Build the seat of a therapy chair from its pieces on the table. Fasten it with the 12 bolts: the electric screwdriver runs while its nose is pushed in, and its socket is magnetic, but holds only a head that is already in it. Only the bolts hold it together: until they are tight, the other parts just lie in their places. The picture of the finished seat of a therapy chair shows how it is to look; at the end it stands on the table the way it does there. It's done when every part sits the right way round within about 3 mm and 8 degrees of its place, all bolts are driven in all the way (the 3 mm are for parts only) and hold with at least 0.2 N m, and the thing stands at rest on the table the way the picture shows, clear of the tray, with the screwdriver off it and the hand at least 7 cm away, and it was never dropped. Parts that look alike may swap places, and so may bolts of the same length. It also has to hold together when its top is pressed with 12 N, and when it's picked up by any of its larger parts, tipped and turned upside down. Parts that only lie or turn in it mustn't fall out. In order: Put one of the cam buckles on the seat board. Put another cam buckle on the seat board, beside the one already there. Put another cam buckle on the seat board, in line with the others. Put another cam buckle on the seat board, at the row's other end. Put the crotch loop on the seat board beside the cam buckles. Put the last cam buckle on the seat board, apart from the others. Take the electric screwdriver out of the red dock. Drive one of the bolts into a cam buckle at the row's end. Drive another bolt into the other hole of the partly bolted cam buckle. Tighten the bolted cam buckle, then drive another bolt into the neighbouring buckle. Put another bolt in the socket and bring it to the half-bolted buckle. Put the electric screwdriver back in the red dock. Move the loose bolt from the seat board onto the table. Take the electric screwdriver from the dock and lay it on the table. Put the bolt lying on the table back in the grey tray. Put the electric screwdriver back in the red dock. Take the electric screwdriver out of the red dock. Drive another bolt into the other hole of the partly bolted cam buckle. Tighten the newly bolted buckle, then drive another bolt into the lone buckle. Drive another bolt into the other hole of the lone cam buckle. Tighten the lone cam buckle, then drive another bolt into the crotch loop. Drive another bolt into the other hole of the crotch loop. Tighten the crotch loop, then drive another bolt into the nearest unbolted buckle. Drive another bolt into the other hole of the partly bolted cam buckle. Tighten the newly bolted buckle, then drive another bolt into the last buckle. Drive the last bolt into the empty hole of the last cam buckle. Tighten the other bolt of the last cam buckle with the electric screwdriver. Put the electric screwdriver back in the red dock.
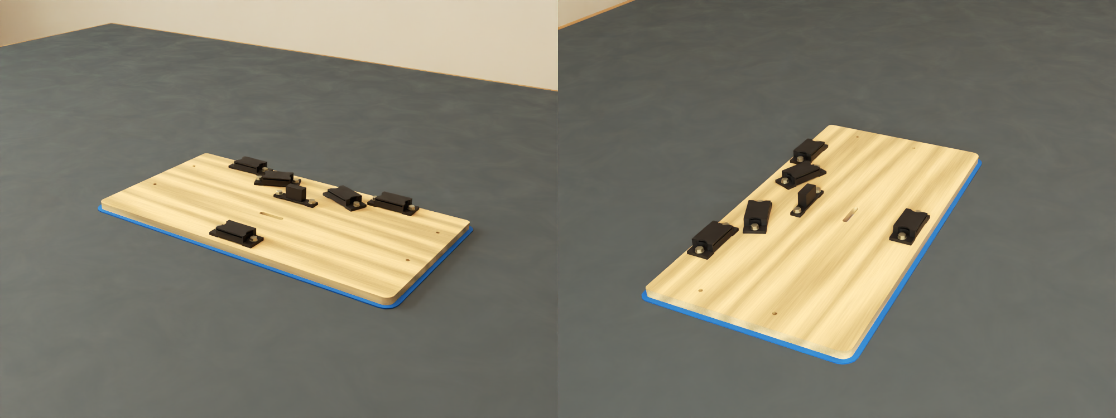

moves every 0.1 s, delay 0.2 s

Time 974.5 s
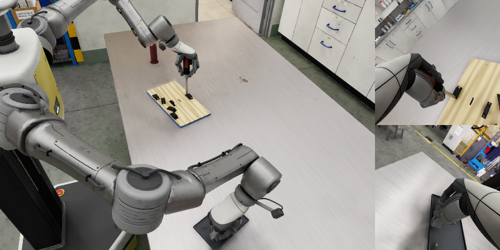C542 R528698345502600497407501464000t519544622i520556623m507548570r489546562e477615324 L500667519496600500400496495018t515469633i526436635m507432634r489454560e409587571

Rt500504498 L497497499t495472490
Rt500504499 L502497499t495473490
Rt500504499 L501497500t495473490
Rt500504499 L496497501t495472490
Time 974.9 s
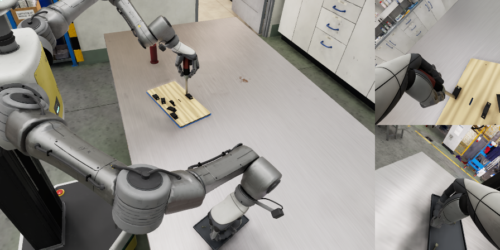C542 R528698345502600497407501464000t519544622i520556623m507548570r489546562e477615323 L500667518496600500400496495019t515469634i526436635m507432634r489454560e409587571

Rt500504498 L497497501t495472490
Rt500504498 L501498500t495473490
Rt500504498 Lt495473490
Rt500504499 L499499500t495472490
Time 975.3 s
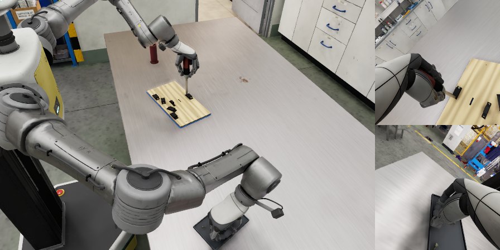C542 R528698345502600497407501464000t519544622i520556623m507548570r489546562e477615323 L499666518497600500400497495019t515469634i526436635m507432634r489454560e409587571

Rt500504499 Lt495472489
Rt500504499 Lt495472490
Rt500504498 Lt495472490
Rt500504498 Lt495472490
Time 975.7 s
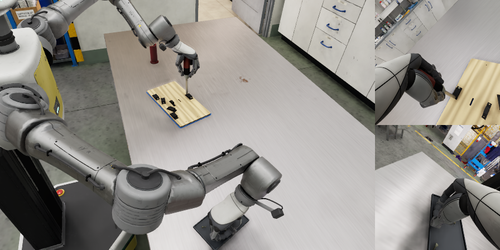C542 R528698345502600497407501464000t519544622i520556623m507548570r489546562e477615324 L499667518496600500400496495019t515469634i526436635m507432634r489454560e409587571

Rt500504499 Lt495472490
Rt500504499 Lt495472489
Rt500504499 Lt495472489
Rt500504498 Lt495472489
Rt500504498 L498499500t495472490
Rt500504498 L498501500t495473490
Rt500504499 L499502500t495473490
Rt500504499 L499503500t495472489e503500499
Rt500504499 Lt495472489
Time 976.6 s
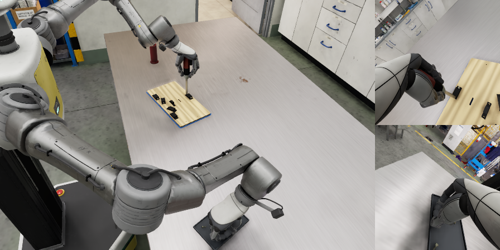C542 R528698345502600497407501464000t519544622i520556623m507548570r489546562e477615324 L499667518497600500400497495018t515469634i526436635m507432634r489454560e409588571

Lt495472489
Lt495473489
Lt495473490
Lt495473490i498509497
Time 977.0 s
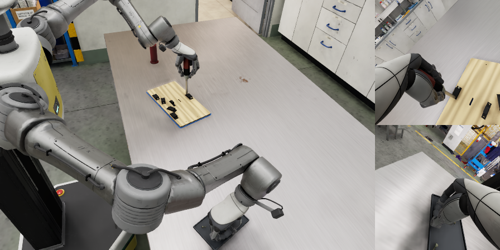C542 R528698345502600497407501464000t519544622i520556623m507548570r489546562e477615324 L499667518497600500400497495018t515469633i526436635m507432634r489454560e409587571

Lt495472490
Lt495472490
Lt495473490
Lt495472490
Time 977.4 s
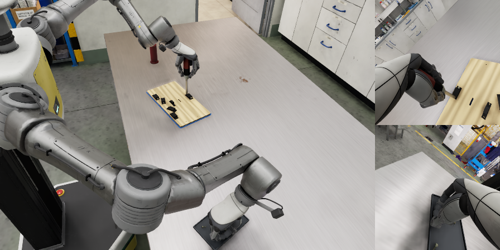C542 R528698345502600497407501464000t519544622i520556623m507548570r489546562e477615324 L499667518497600500400497495018t515469633i526436635m507432634r489454560e409587571

Lt495472489
Lt495472489
Lt495472490
Lt495472490
Lt495472490
Lt494472489
Lt494472489
Lt494472489
L499500500t494472489
L499498500t494473490
L499497501t494473490
L499496501t494473489
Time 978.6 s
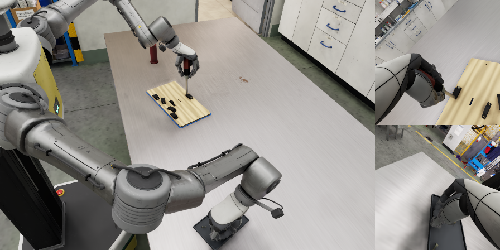C542 R528698345502600497407501464000t519544622i520556623m507548570r489546562e477615324 L499667518497600500400497495018t515469633i527436635m507432634r489454560e409587571

Lt494472489
Lt494473489
Lt494473489
Lt494473489
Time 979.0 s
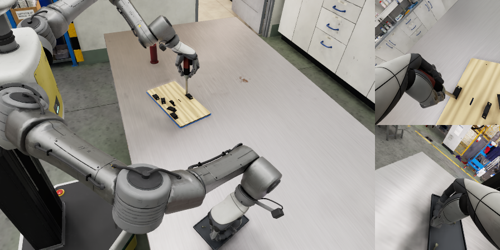C542 R528698345502600497407501464000t519544622i520556623m507548570r489546562e477615324 L499667519496600500400496495019t515469633i527436635m507432634r489454560e409587571

Lt494473490
Lt494473490
Lt494473490
Lt494473490
Lt494473490
Lt494473490
Lt494473490
Lt494473490
Lt494473490
Lt494473489
Lt494473489
Lt494473490
Lt494473490
Lt494473490
Lt494473490
Lt494473490
Lt494473490
Lt494473490
Lt494473490
Lt494473490
Lt494473490
Lt494473490
Lt494473490
Lt494473490
Lt494473490
Lt494473490
Lt494473490
L498498500t494473490
L497497500t494473490
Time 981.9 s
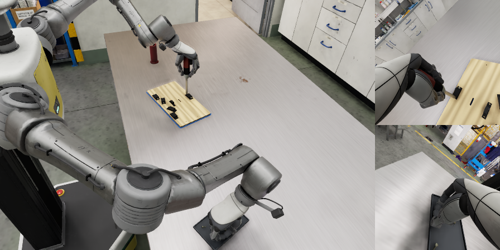C542 R528698345502600497407501464000t519544622i520556623m507548570r489546562e477615324 L499666519496600500400496495019t515469633i527436635m507432634r489454560e409586571

Lt494473490m499515493
Ri500497498 L499499500t494473490
L502500500t494473490
L503500499t494473490
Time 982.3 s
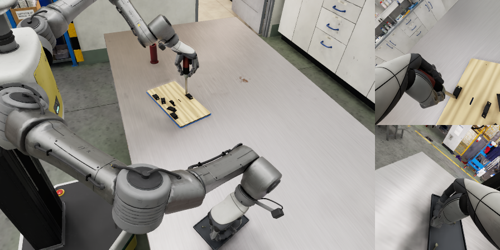C542 R528698345502600497407501464000t519544622i520556623m507548570r489546562e477615324 L499666519497600500400497495019t515469633i527436635m507432634r489454560e409586571

L499499499t494473490
L496498499t494472489
L498498499t494473489
L501499500t494473489
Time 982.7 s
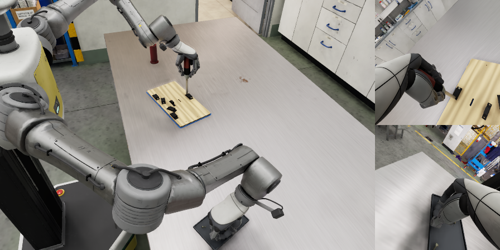C542 R528698345502600497407501464000t519544622i520556623m507548570r489546562e477615324 L499666518496600500400496495018t515469633i526436635m507432634r489454560e409587571

L499499501t494473489
L496499502t494473490
L498499502t494473490
L502499501t494473490
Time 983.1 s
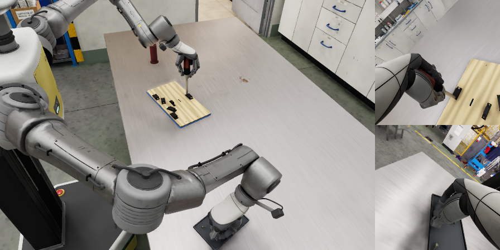C542 R528698345502600497407501464000t519544622i520556623m507548570r489546562e477615324 L499666518496600500400496495018t515469633i526436635m507432634r489454560e409587571

L500499500t494473490
L496500499t494472490
L498500500t494473490
L502500500t494473490
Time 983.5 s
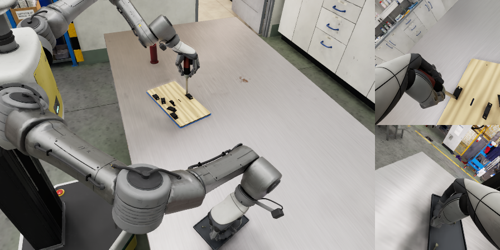C542 R528698345502600497407501464000t519544622i520556623m507548570r489546562e477615324 L499667519496600500400496495018t515469633i527436635m507432634r489454560e409587571

L501499500t494473490
L498498500t494472490
Lt494472490
Lt494473489
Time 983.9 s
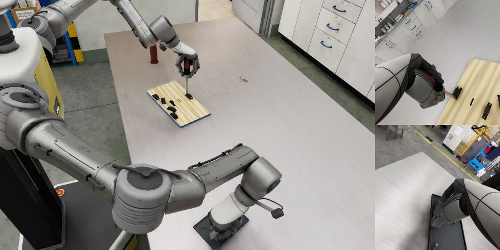C542 R528698345502600497407501464000t519544622i520556623m507548570r489546562e477615324 L500667519496600500400496495018t515469633i526436635m507432634r489454560e409587571

Lt494473489
Lt494473489
Lt493473490
Lt493473490
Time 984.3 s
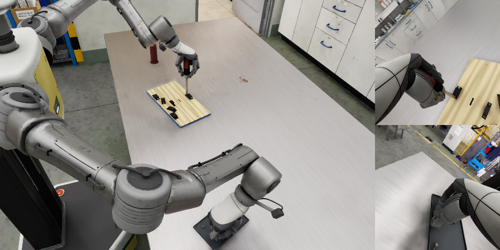C542 R528698345502600497407501464000t519544622i520556623m507548570r489546562e477615324 L499667519497600500400497495018t515469633i526436635m507432634r489454560e409587571

Lt493473490
Lt493473490
L499499500t493473490
L499500500t493473490
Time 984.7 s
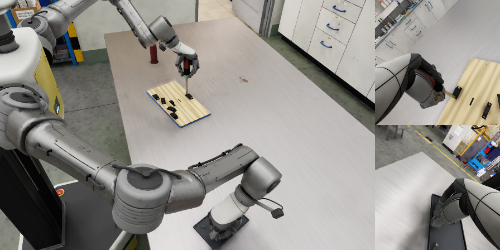C542 R528698345502600497407501464000t519544622i520556623m507548570r489546562e477615324 L499667519497600500400497495018t515469633i526436635m507432634r489454560e409587571

L499502500t493473490
L499504500t493473490
Lt493473490m499514494
Lt493473490
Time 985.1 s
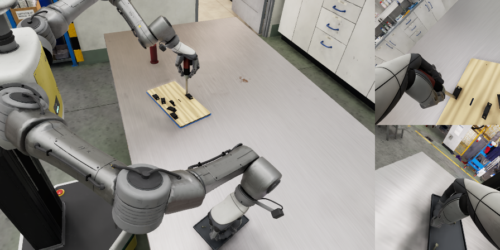C542 R528698345502600497407501464000t519544622i520556623m507548570r489546562e477615324 L499667518497600500400497495018t515469633i526436635m507433634r489454560e409588571

Lt493473490
Lt493473490
Lt493473490
Lt493473490
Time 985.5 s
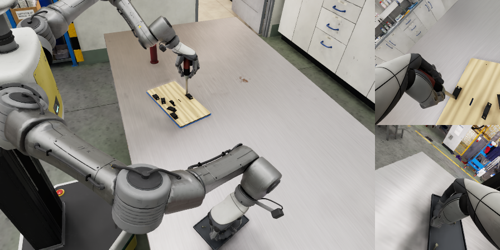C542 R528698345502600497407501464000t519544622i520556623m507548570r489546562e478615324 L500667518497600500400497495018t515469633i526436635m506433634r489454560e409588571

Lt493473490
Lt493473490
Lt493473490
Lt493473490
Lt493473490
Lt493473490
Lt493473490
Lt492473490
Lt492473490
Lt492473490
Lt492473490
L498504501t492473490
L498505501t492473490
Lt492473490
L499504501t492473490
Lt492473490
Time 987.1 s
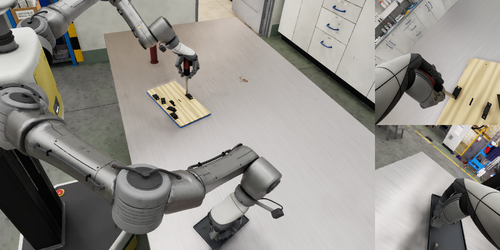C542 R528698345502600497407501464000t519544622i520556623m507548570r489546562e478615324 L499668518497600500400497495018t515469633i526436635m506433634r489454560e409588571

L499505501t492473490
Lt492473490
Lt492473490
Lt492473490
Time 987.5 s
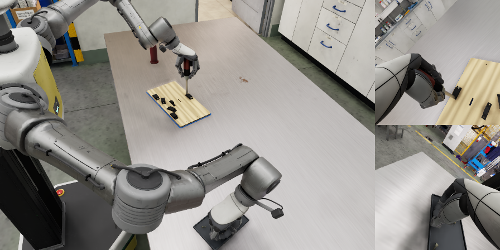C542 R528698345502600497407501464000t519544622i520556623m507548570r489546562e478615324 L500668518497600500400497495018t515469633i526436635m506433634r489454560e410588571

Lt492473490
Lt492473490
Lt492473490
Lt491473490
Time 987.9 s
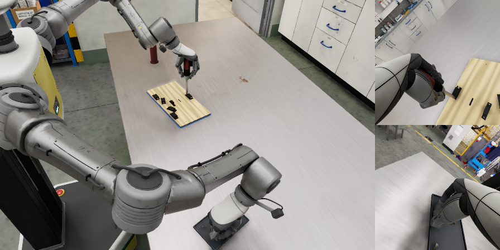C542 R528698345502600497407501464000t519544622i520556623m507548570r489546562e478615324 L500668518497600500400497495018t515469633i526436635m506433634r489454560e410588571

Lt491473490
Lt491473490
Lt491472490
Lt491472490
